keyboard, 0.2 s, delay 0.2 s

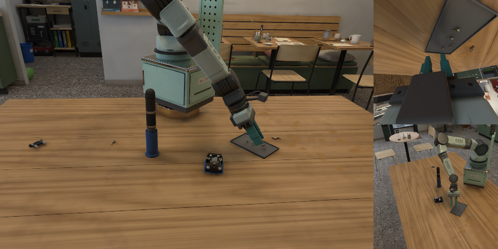R 256 454 801, 55 82 -18, 30 0 95, 24. Camera 508, 1 45 89, 100 -3 0

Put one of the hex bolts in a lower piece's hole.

> d4 f7 w2 k1 e1 l1
